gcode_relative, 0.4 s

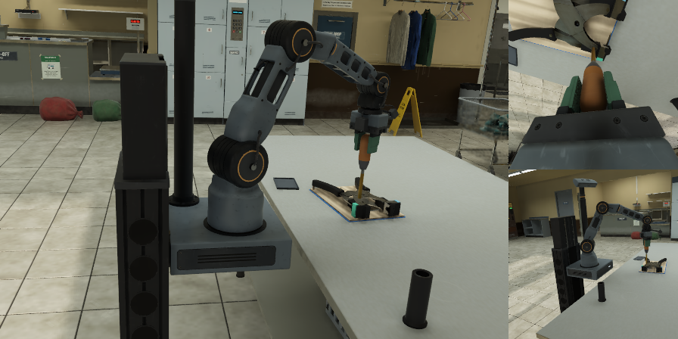R 476 193 214, 0 0 -100, 54 -84 0, 34. Base. Camera -151 -1150 567, 20 93 -29, 98 -20 5

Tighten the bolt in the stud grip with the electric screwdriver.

G91 G1 X-2.7 Y64.1 Z12.3 A0.0 B0.0 C0.0 S24.1
